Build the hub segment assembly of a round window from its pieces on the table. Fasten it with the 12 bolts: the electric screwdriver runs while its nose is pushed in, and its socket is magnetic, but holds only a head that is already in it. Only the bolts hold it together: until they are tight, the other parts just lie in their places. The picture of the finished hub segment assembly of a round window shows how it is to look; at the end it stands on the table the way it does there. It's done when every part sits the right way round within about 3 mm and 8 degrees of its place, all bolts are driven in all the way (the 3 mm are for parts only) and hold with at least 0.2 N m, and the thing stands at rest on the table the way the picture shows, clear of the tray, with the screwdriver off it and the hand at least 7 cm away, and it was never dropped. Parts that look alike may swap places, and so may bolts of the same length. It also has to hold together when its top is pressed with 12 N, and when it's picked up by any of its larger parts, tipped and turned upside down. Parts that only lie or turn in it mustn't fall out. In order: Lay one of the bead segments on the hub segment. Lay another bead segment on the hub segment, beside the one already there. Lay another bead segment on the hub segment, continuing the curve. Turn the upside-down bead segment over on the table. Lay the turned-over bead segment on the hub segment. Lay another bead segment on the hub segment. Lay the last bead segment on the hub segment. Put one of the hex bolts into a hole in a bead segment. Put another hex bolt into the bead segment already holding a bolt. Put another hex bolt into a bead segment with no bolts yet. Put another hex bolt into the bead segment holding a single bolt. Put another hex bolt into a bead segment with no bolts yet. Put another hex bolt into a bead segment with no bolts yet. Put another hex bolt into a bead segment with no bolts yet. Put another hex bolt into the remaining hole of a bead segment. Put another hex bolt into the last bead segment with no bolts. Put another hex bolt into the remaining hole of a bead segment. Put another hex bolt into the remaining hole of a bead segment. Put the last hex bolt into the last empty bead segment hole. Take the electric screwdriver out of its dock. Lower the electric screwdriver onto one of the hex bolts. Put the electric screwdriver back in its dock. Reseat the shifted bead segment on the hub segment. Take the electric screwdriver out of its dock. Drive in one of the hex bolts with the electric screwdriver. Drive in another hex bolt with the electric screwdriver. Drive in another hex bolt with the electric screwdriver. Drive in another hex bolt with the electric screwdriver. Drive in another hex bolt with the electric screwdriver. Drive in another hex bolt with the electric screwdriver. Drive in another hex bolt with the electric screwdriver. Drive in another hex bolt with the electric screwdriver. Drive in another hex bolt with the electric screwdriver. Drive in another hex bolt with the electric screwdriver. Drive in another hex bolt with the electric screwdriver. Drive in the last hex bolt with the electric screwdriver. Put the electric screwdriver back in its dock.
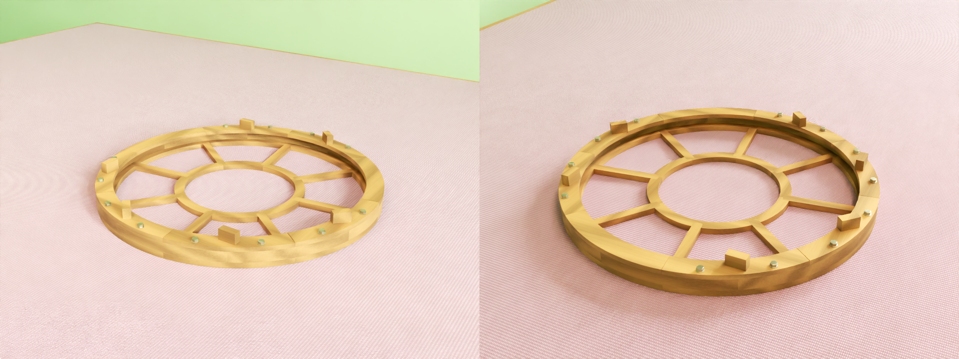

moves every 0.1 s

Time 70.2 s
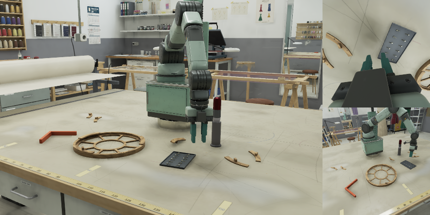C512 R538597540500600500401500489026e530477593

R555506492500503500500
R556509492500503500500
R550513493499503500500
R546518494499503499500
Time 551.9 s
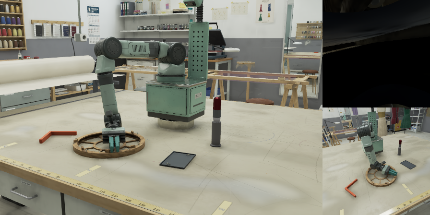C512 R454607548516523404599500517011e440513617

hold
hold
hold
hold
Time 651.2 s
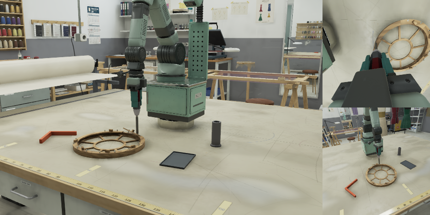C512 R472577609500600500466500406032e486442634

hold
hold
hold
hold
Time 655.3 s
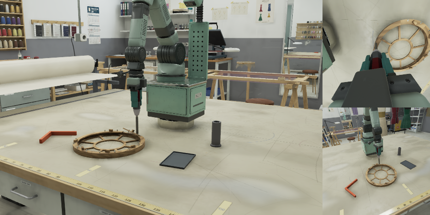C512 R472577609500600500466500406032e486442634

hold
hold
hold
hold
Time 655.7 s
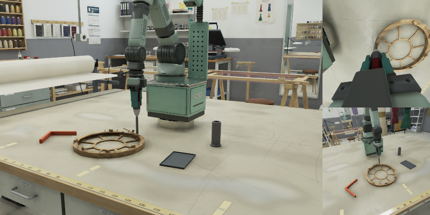C512 R472577609500600500466500406032e486442634

hold
hold
hold
hold
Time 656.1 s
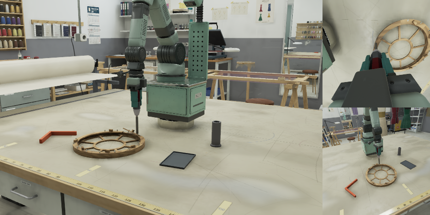C512 R472577609500600500465500406032e486442634

hold
hold
hold
hold
hold
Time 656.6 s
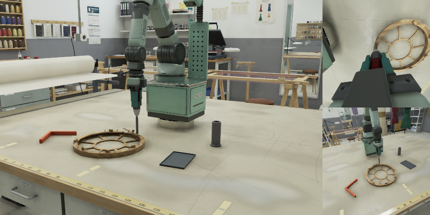C512 R472577609500600500466500406032e486442634

hold
hold
hold
hold
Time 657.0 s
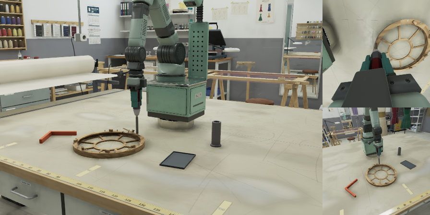C512 R472577609500600500466500406032e486442634

hold
hold
hold
hold
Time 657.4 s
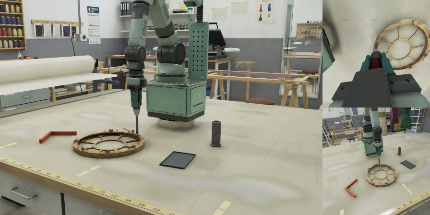C512 R472577609500600500466500406032e486442634

hold
hold
hold
hold
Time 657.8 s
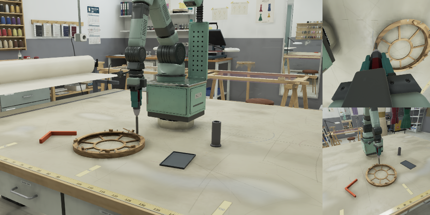C512 R472577609500600500466500406032e486442634

hold
hold
hold
hold
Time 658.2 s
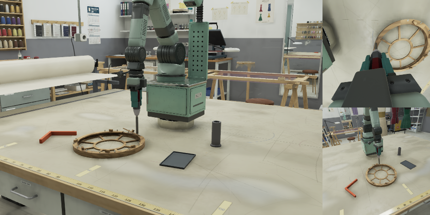C512 R472577609500600500466500406032e486442634

hold
hold
hold
hold
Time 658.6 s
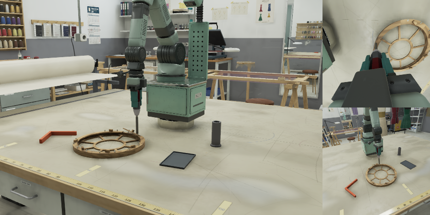C512 R472577609500600500466500406032e486442634

hold
hold
hold
hold
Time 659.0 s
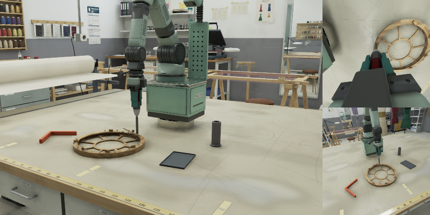C512 R472577609500600500466500406032e486442634

hold
hold
hold
hold
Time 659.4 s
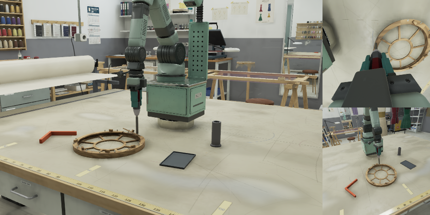C512 R472577609500600500466500406032e486442634

hold
hold
hold
hold
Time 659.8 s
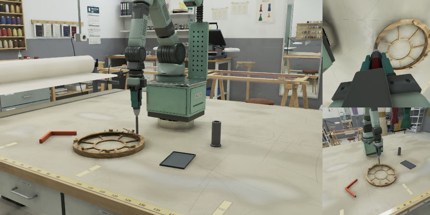C512 R472577609500600500466500406032e486442634

hold
hold
hold
hold
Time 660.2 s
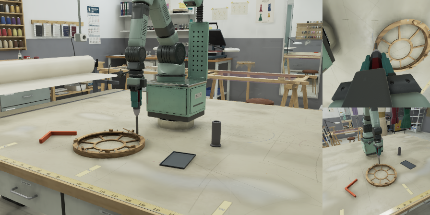C512 R472577609500600500465500406032e486442634

hold
hold
hold
hold
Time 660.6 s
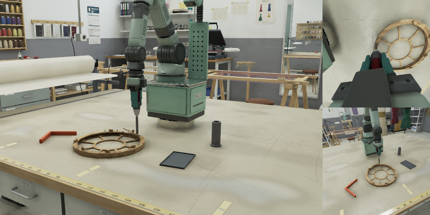C512 R472577608500600500465500406032e486442634

hold
hold
hold
hold
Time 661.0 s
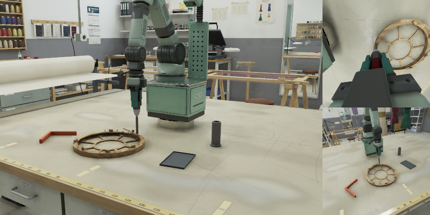C512 R472577608500600500465500406032e486442634

hold
hold
hold
hold
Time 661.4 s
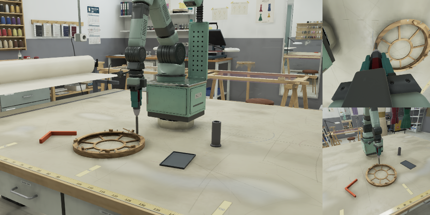C512 R472577608500600500465500406032e486442634

hold
hold
hold
hold
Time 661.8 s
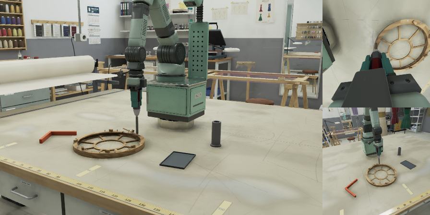C512 R472577608500600500465500406032e486442634

hold
hold
hold
hold
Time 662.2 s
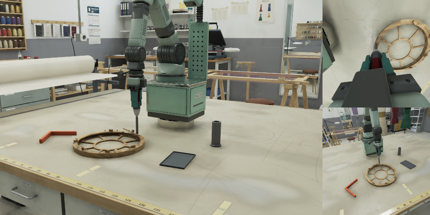C512 R472577608500600500465500406032e486442634

hold
hold
hold
hold
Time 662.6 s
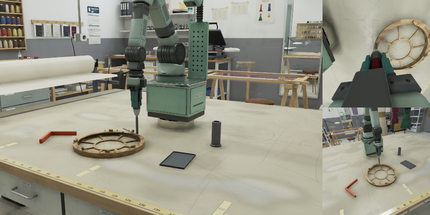C512 R472577608500600500465500406032e486442634

hold
hold
hold
hold
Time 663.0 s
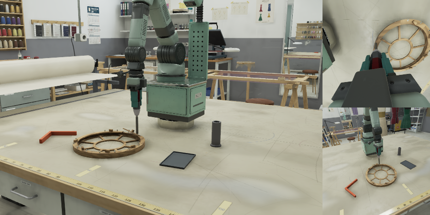C512 R472577608500600500465500406032e486442634

hold
hold
hold
hold
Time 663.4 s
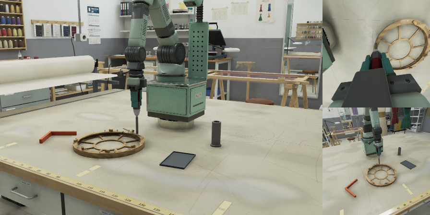C512 R472577608500600500465500406032e486442634

hold
hold
hold
hold
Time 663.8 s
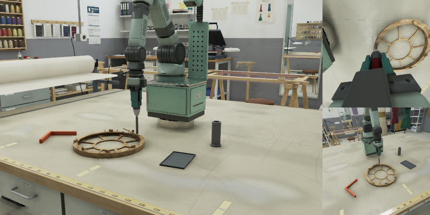C512 R472577608500600500465500406032e486442634

hold
hold
hold
hold
hold
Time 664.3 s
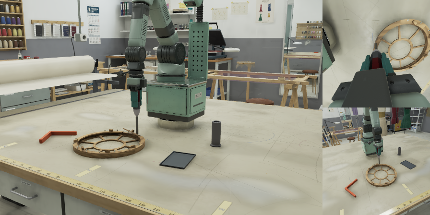C512 R472577608500600500465500406032e486442634

hold
hold
hold
hold
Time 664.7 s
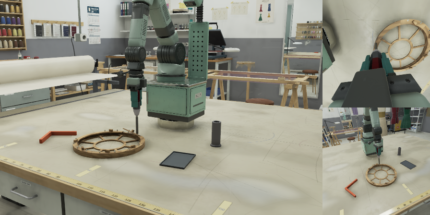C512 R472577608500600500465500406032e486442634

hold
hold
hold
hold
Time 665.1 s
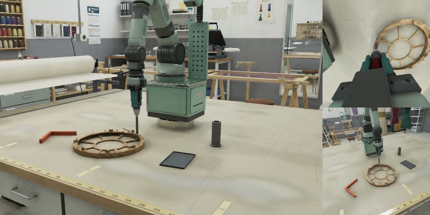C512 R472577608500600500465500406032e486442634

hold
hold
hold
hold
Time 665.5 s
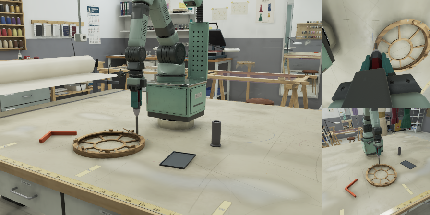C512 R472577608500600500465500406032e486442634

hold
hold
hold
hold
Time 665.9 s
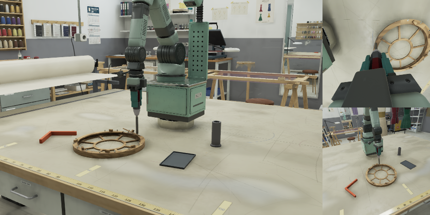C512 R472577608500600500465500406032e486442634

hold
hold
hold
hold
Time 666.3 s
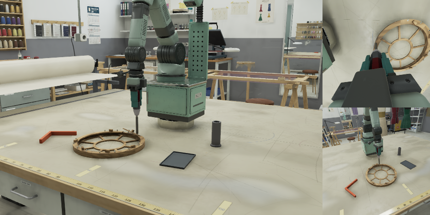C512 R472577608500600500465500406032e486442634

hold
hold
hold
hold
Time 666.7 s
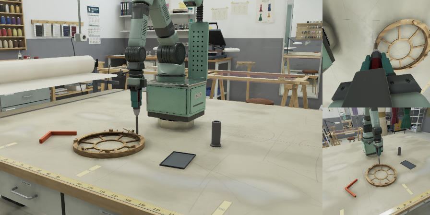C512 R472577608500600500465500406032e486442634

hold
hold
hold
hold
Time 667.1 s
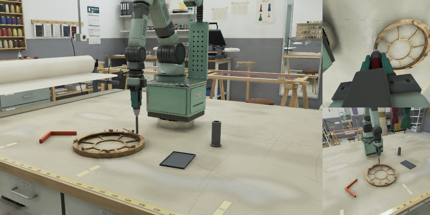C512 R472577608500600500465500406032e486442634

hold
hold
hold
hold
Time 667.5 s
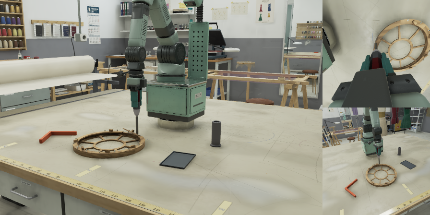C512 R472577608500600500465500406032e486442634

hold
hold
hold
hold
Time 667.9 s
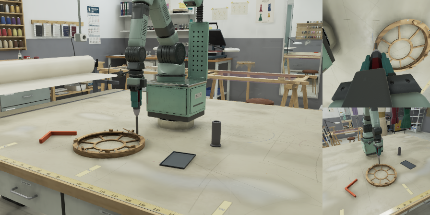C512 R472577608500600500465500406032e486442634

hold
hold
hold
hold
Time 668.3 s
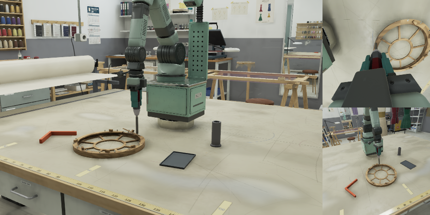C512 R472577608500600500465500406032e486442634

hold
hold
hold
hold
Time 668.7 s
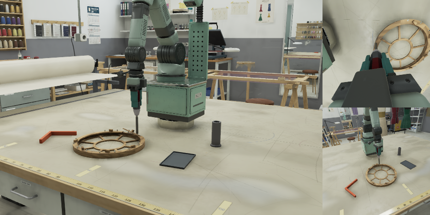C512 R472577608500600500465500406032e486442634

hold
hold
hold
hold
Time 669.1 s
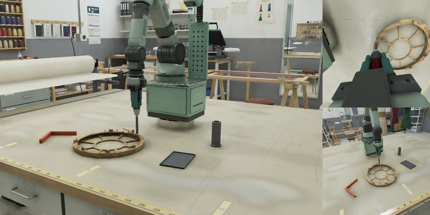C512 R472577608500600500465500406032e486442634

hold
hold
hold
hold
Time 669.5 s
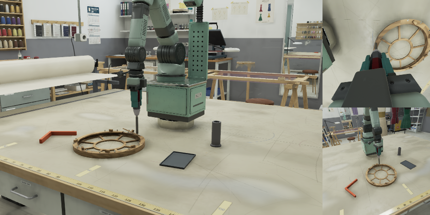C512 R472577608500600500465500406032e486442634

hold
hold
hold
hold
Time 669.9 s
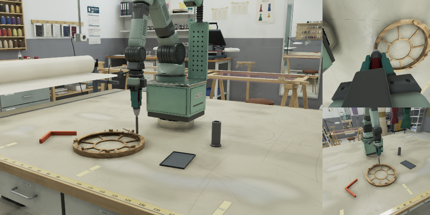C512 R472577608500600500465500406032e486442634

hold
hold
hold
hold
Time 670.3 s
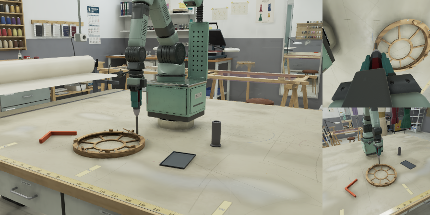C512 R472577608500600500465500406032e486442634

hold
hold
hold
hold
